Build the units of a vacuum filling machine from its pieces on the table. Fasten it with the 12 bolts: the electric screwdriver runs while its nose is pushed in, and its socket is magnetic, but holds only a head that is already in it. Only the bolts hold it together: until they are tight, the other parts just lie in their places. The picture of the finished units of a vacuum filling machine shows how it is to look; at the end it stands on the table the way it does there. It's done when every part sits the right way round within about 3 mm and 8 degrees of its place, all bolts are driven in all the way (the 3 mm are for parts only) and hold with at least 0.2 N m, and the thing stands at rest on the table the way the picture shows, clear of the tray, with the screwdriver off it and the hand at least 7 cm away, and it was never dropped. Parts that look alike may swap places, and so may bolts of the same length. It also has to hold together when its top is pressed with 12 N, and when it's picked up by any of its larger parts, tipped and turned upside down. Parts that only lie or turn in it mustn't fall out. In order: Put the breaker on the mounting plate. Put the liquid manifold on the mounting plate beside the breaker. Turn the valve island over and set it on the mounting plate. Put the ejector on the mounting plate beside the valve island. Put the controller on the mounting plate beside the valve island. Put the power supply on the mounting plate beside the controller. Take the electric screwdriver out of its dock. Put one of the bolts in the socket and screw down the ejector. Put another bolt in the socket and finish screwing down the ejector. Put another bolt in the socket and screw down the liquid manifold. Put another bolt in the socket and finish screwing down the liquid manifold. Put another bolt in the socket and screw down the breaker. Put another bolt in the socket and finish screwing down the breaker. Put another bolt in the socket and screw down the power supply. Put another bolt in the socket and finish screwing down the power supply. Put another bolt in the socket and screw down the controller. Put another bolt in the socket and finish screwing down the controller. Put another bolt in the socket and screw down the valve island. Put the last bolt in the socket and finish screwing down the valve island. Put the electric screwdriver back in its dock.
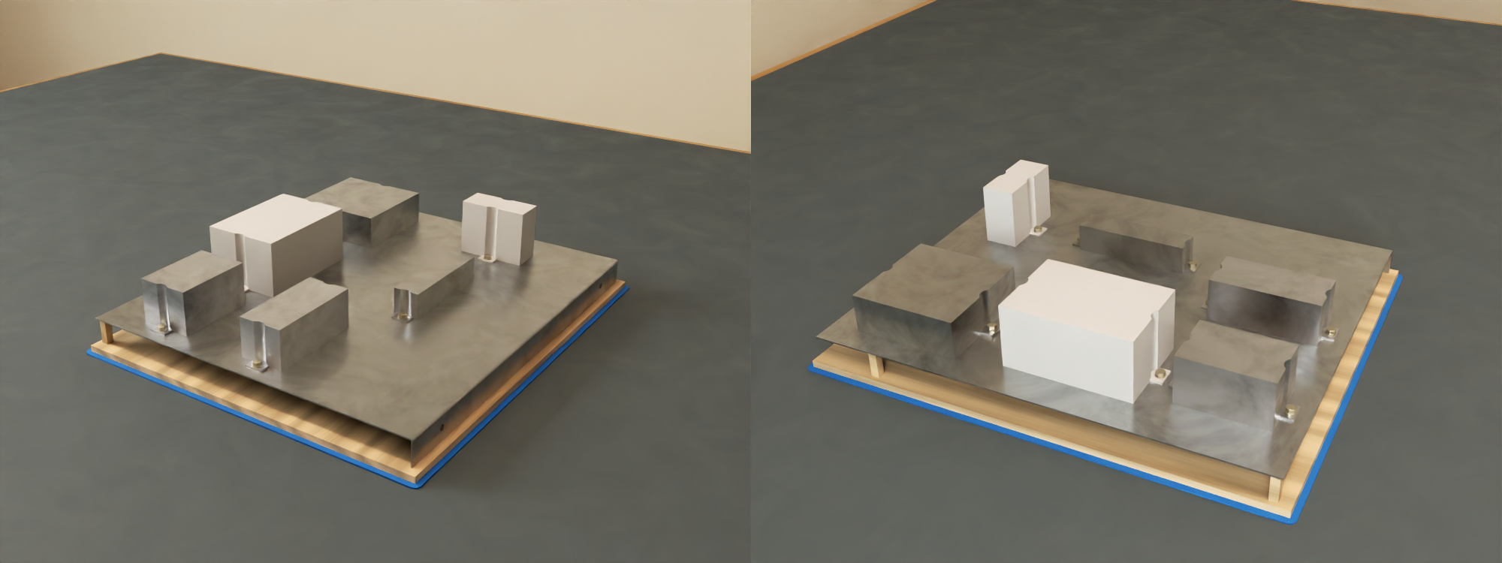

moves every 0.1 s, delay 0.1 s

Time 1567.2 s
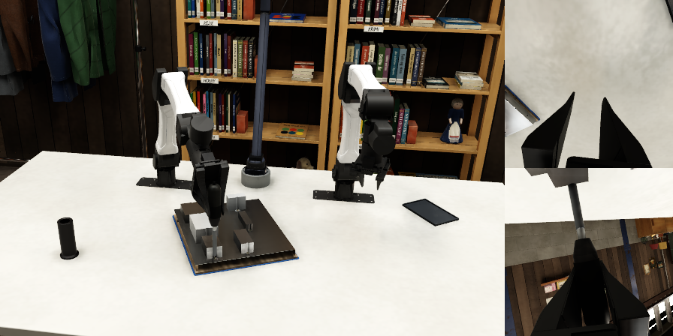C524 R483663536536544417592499539032 L588669591501600502591500459040

R494462490495502498500
R479460486494506498500
R462463484493509498500
R451467484493511498500
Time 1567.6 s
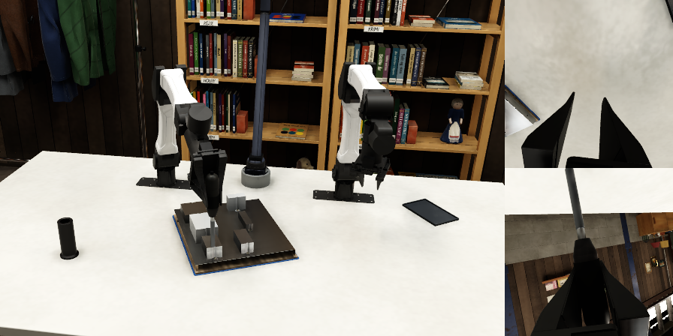C524 R478654534532543416594500535032 L588669591501600502591500459040

R446470485493512498500
R445471488493512499500
R444472490493512499500
R442473493493512499500
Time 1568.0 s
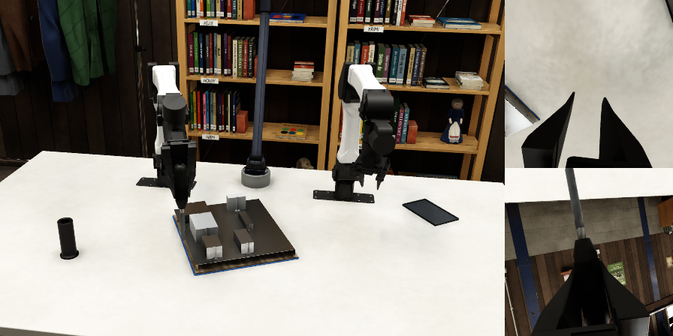C524 R458647530519541411598500521032 L588669591501600502591500459040

R442475496493512499500
R441477499493512500500
R441479502494512500500
R441480505495512500500
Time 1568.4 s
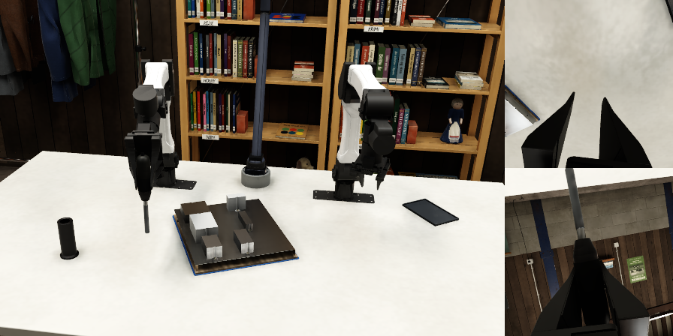C524 R436643530505538408600500506032 L588669591501600502591500459040

R441482507496513500500
R442484509496513501500
R443486511496512501500
R444487513497512501500
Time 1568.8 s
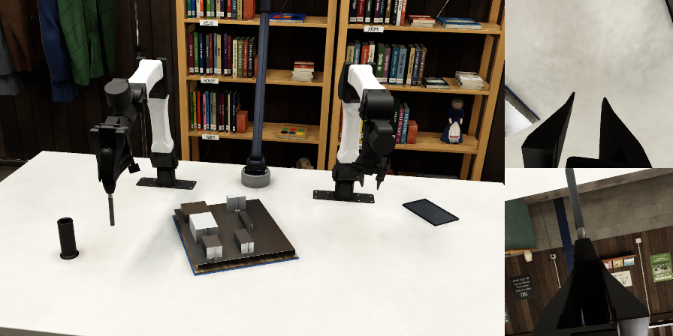C524 R414640534490539409599501489032 L588669591501600502591500459040

R445489516497513501500
R444492519498513501500
R447495520498512501500
R452499518497511501500
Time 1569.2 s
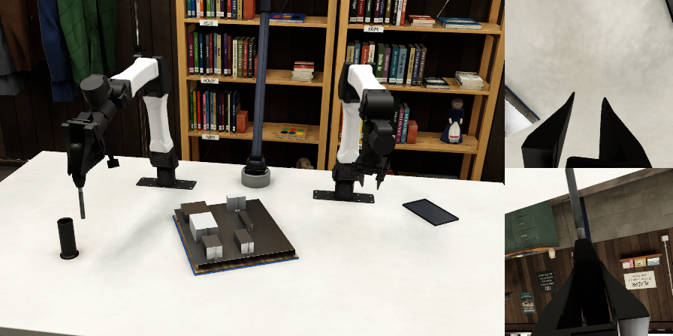C524 R394641542475542413596501473032 L588669591501600502591500459040

R462505513496509501500
R478512505
R491518498
R497521495
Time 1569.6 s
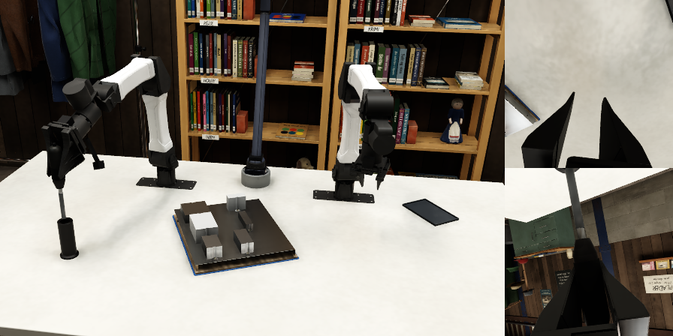C524 R382648548467544416593501464032 L588669591501600502591500459040

R498522495495500502500
R498521494
R498519493
R498514492
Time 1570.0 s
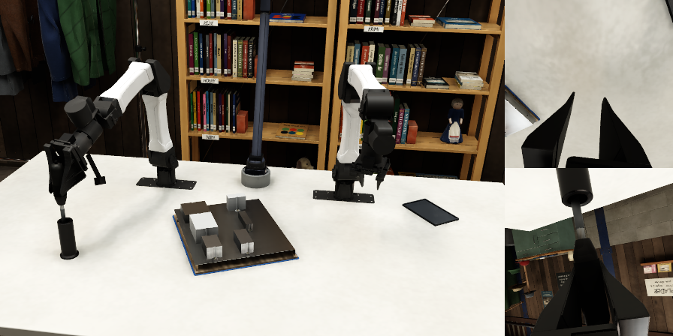C524 R382661548467544416593501463032 L588669591501600502591500459040

R498507493
R499500493
R498495494
hold
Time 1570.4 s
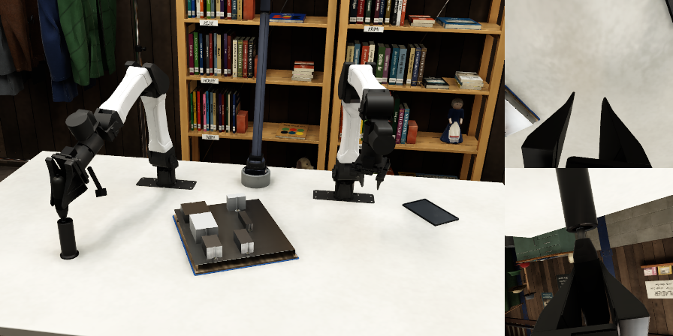C524 R382667548467544416593501463032 L588669591501600502591500459040

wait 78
R498489493
hold
hold
hold
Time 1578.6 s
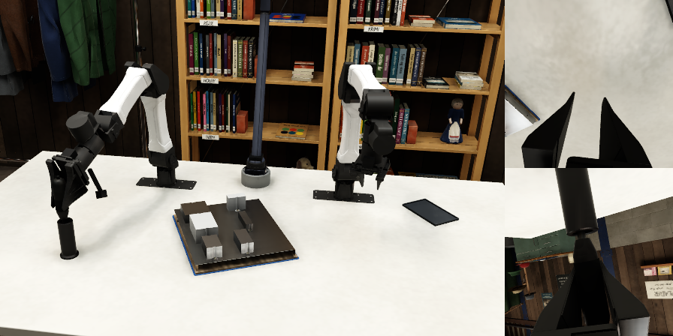C524 R382668548467544416593501464032 L588669591501600502591500459040

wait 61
R498490494
R499491494
R499492494
R499493494
R499493494
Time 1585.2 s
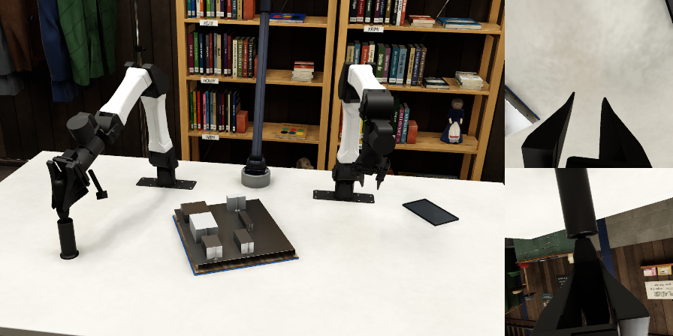C524 R382669548467544416593501464032 L588669591501600502591500459040

R498494494
R498495494
R498495494
R498494494
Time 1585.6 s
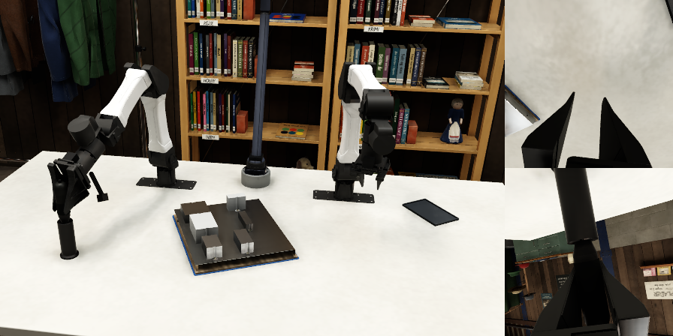C524 R383671548467544416593501464032 L588669591501600502591500459040

R498493494
R498494496497500501500
R499495497
hold
